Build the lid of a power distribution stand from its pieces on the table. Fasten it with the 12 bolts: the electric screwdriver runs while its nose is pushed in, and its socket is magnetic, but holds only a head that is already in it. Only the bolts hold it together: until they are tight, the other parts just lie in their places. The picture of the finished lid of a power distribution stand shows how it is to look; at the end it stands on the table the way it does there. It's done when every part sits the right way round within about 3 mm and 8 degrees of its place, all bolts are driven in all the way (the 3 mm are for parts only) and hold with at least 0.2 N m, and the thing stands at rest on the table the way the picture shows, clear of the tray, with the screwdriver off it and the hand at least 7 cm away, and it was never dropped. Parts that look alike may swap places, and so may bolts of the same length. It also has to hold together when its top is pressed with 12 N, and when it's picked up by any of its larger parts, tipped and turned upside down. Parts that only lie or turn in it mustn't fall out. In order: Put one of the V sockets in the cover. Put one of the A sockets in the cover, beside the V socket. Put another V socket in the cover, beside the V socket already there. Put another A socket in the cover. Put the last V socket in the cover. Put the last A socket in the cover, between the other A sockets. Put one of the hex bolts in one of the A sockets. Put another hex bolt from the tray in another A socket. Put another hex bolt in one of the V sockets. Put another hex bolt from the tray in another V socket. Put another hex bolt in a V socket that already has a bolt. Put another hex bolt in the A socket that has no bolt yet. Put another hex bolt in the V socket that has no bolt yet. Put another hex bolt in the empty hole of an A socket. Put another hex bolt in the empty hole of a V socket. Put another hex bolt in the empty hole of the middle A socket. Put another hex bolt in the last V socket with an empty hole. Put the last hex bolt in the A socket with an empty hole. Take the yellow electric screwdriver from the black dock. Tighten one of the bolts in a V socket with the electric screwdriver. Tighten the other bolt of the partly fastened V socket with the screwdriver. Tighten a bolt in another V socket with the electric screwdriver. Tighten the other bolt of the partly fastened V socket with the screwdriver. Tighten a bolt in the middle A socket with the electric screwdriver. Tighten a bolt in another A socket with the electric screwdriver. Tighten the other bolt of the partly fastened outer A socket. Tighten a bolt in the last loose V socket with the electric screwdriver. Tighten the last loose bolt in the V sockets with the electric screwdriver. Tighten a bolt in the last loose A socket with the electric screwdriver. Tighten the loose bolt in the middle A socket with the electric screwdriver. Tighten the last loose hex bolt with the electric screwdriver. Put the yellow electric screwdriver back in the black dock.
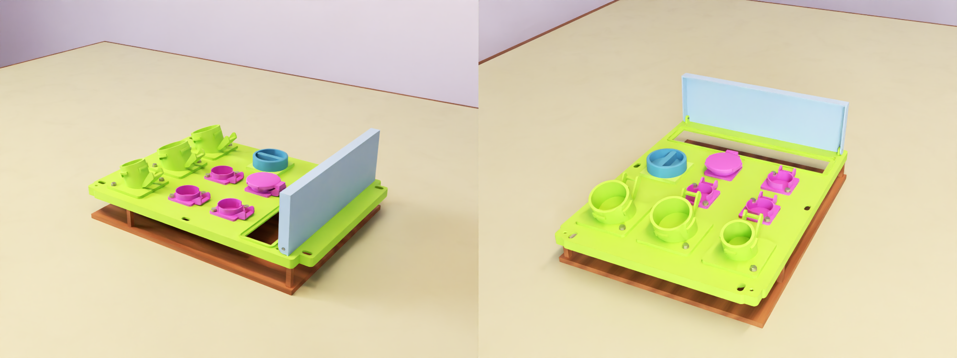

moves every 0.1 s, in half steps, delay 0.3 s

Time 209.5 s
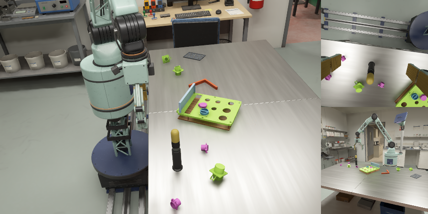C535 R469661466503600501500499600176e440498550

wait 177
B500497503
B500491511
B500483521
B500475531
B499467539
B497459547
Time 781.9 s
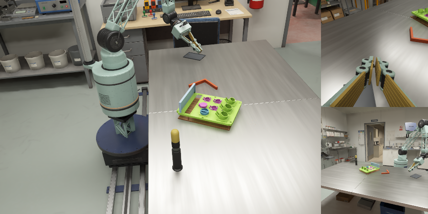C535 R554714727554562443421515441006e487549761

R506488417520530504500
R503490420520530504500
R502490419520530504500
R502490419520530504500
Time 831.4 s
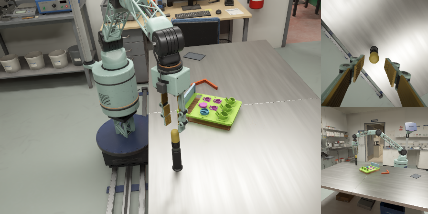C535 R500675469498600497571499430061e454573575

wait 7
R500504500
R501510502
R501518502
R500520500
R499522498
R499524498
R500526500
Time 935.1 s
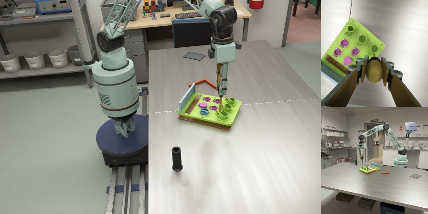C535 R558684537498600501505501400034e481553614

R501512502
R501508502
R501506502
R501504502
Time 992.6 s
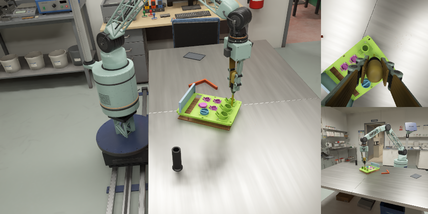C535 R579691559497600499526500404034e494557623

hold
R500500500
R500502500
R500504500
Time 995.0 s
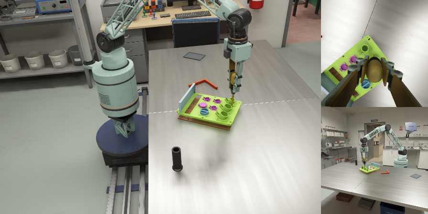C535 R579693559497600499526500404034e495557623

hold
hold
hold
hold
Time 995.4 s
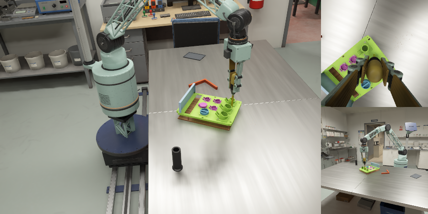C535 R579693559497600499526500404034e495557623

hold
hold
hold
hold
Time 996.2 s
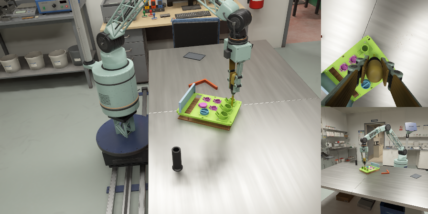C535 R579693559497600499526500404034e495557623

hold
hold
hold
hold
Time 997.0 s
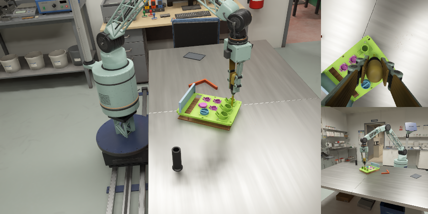C535 R579693559497600499526500404034e495557623

hold
hold
hold
hold
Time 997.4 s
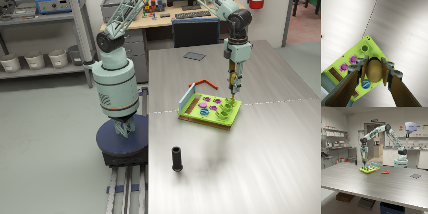C535 R579693559497600499527500404034e495557623

hold
hold
hold
hold
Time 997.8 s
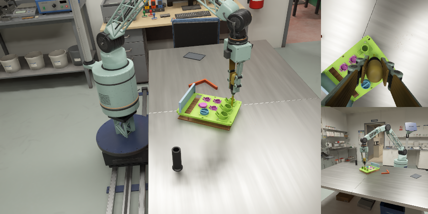C535 R579693559497600499526500404034e495557623

hold
R500502500
R500500500500498500500
R500498500500492500500
R498500501500490500500
R498496501
R498494501500498500500
R500490500
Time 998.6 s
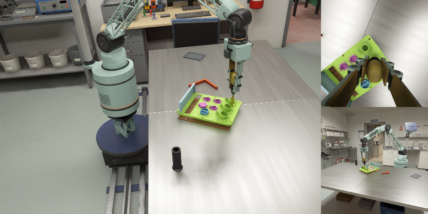C535 R579693559497600499530500405034e495557623

R500488500
hold
hold
hold
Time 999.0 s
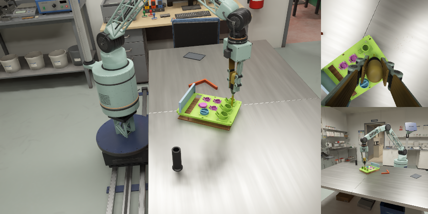C535 R579692559497600499531500405034e494557623

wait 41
R500496500
R501492502
R504486504
R510480506
R517472521
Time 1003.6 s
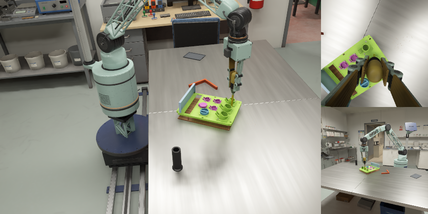C535 R579691559497600499531500405034e494557623

R530468547
R540472567
R539490570
R528508553
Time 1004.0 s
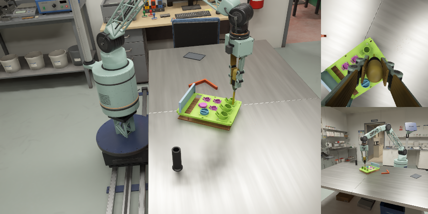C535 R582687562497600499531500405034e494556625

R511516526
R500518504
R496516497
R496514497
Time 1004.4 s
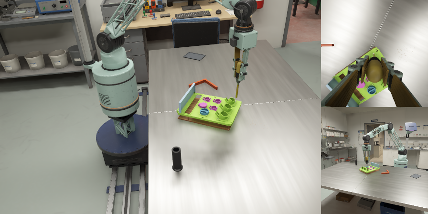C535 R589686575496600498531499405034e498554632

R497508499
R497506499
R498504501
R500504500
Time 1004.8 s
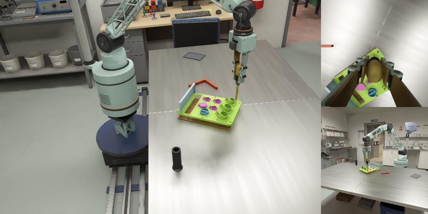C535 R588689574497600499531500405034e498555631

R500502500
R500502500
hold
R500500500
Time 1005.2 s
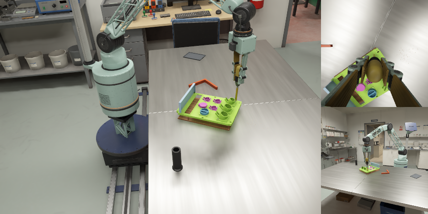C535 R588691574497600499531500405034e499555631

hold
R499500503
hold
R499500503
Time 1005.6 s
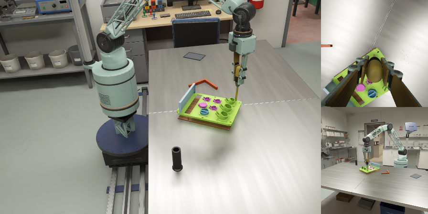C535 R588691574497600499531500405034e499556631

hold
hold
hold
hold
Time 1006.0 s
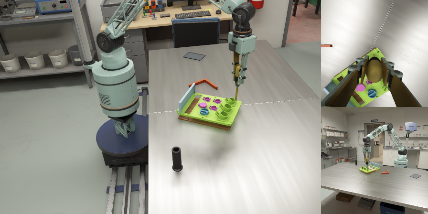C535 R588691575497600499531500405034e498555632

hold
R500502500
R500504500
R500508500
R500512500
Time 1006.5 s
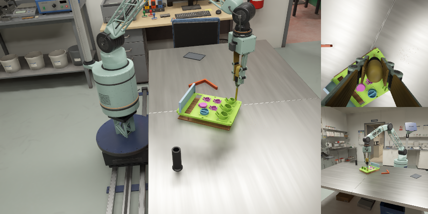C535 R588691575497600499531500405034e499555632

R500512500
R500510500
R500508500
R500510500
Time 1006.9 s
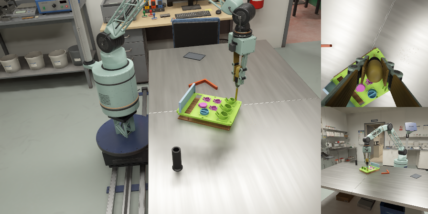C535 R588692575497600498531500405034e499556631

hold
R498508501
hold
hold
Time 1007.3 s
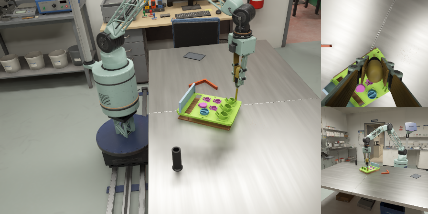C535 R588693574497600499531500405034e499556631

R500508500
hold
hold
hold
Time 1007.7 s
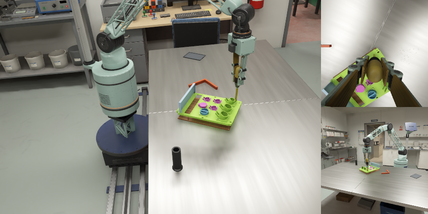C535 R588693575497600499531500405034e499555631

hold
hold
R500508500
R500508500
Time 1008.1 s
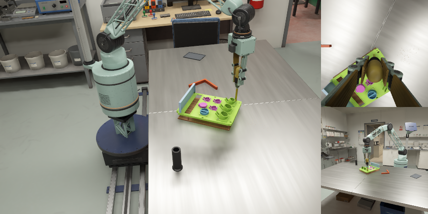C535 R588693575497600499531500405034e499556631

hold
hold
R500508500
hold
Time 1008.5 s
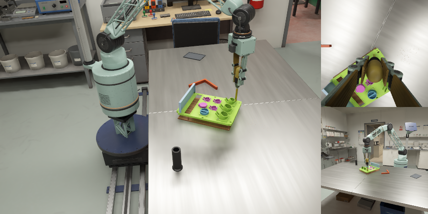C535 R588693575497600499531500405034e499556631

R500508500
hold
hold
hold
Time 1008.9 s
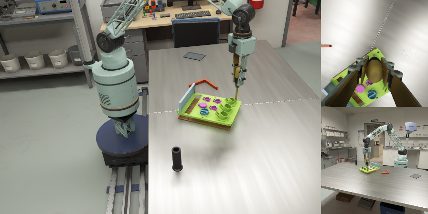C535 R588693575497600499531500405034e499556631

hold
hold
hold
hold
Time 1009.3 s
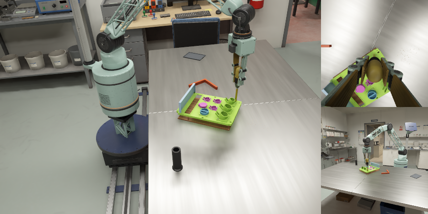C535 R588693575497600499531500405034e499556631

hold
hold
hold
hold
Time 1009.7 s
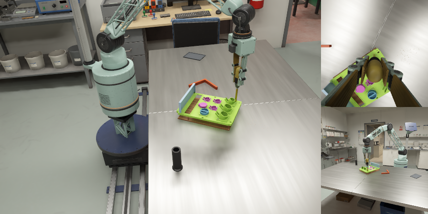C535 R588693575497600499531500405034e499556631

hold
hold
hold
hold
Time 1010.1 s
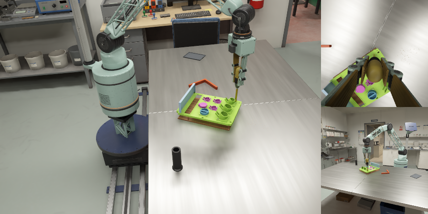C535 R588693575497600499531500405034e499556631

hold
hold
hold
hold
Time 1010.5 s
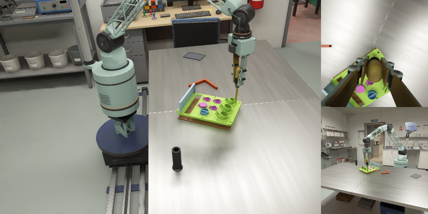C535 R588693575497600499531500405034e499556631

hold
hold
hold
R500502500
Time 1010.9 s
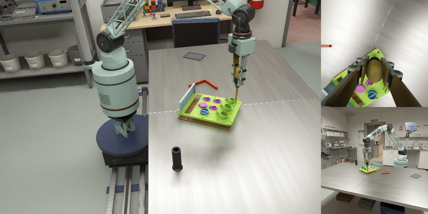C535 R588693575497600499531500405034e499556631

R500498500
R500496500500494500500
R500498500500490500500
R500496500500492500500
R500494500
R500490500
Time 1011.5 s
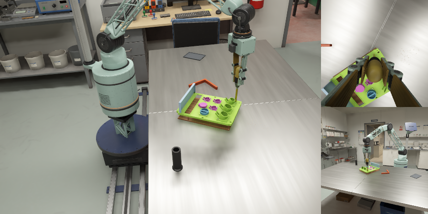C535 R588693575497600499534500406034e499556631

R500488500
hold
hold
hold
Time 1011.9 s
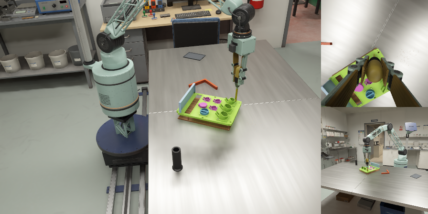C535 R588692575497600499536500407034e498555631

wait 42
R501494502
R500486500
R499466494
R494450483500502500500
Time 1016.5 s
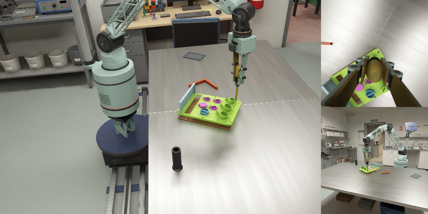C535 R588691575497600499536500407034e498555631

R476442461500504500500
R456446439502504499500
R442452424502506499500
R437462422502506499500
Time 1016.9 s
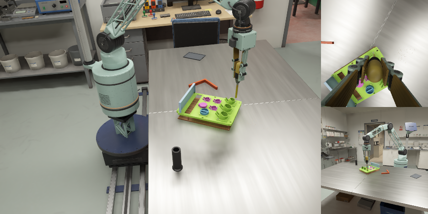C535 R587684573497600499535500406034e497553632

R434470421498508501500
R433474419498508501500
R433474419499508503500
R433474419499508503500
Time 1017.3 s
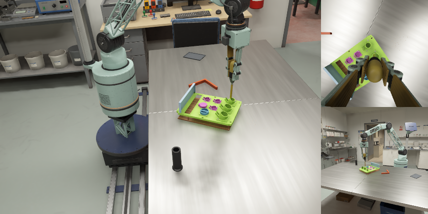C535 R575675557499600500532500405034e488550626

R434476421498508501500
R435480418498508501500
R434480417498508501500
R435482418498508501500
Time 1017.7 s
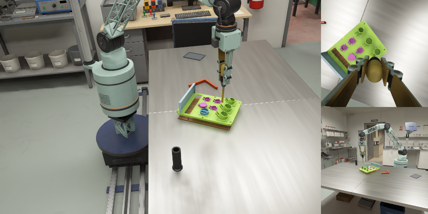C535 R561670541498600500526501403034e480550618

R434478421498508501500
R434480421496508502500
R434484421498508501500
R434486421498510501500
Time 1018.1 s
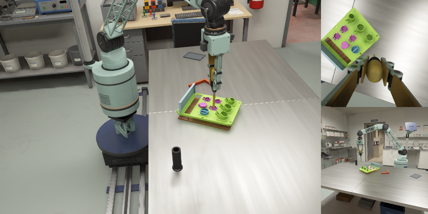C535 R547666523499600500520501402034e473551610

R431488420498510501500
R430486421497508499500
R429488419497508499500
R430490418498508501500
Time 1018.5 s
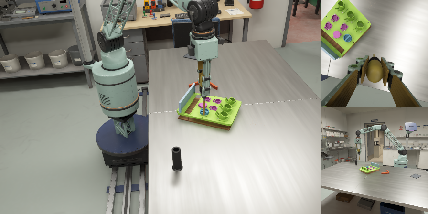C535 R534663507499600500514501401034e467553602

R432492418498506501500
R432494418498506501500
R433498419498506501500
R438510424498506501500
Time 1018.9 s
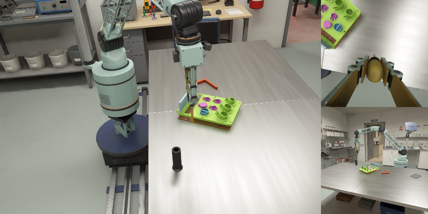C535 R519660490500600500508500400034e460558592

R447532435498506501500
R458548447
R477542471496502502500
R491524491
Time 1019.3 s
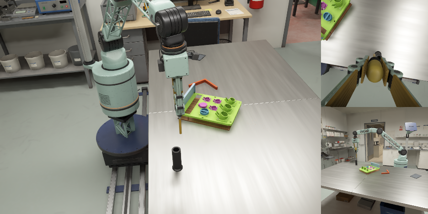C535 R505661474500600501504501400034e454567581

R501508502
R502506504
hold
hold
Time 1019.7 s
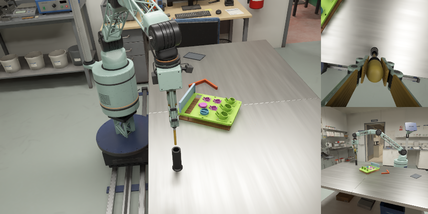C535 R501669468500600500503500400034e452572575

hold
hold
hold
hold
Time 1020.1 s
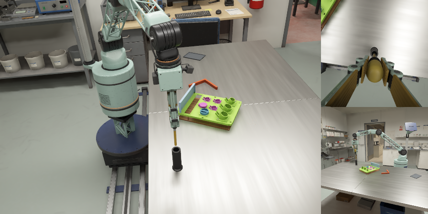C535 R501670469499600499503499400034e452571576

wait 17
R500502500
R500506500
R499512498
R497518499
R497522499
R500522500
R500520500
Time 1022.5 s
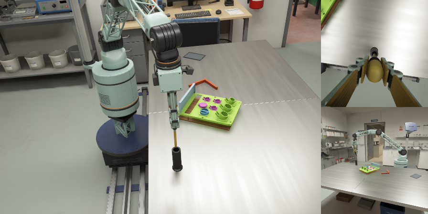C535 R501671468499600499503499400034e453572575

R501520502
R501522502
R500526500
R500530500
